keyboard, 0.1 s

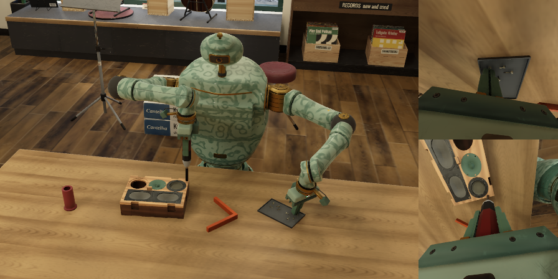R -76 887 1457, -1 100 -1, 11 1 99, 31. L 325 1072 1338, -13 97 20, -85 0 -53, 2. Base. Camera 1089, 0 50 87, 100 -1 0

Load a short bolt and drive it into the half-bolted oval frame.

R> x10
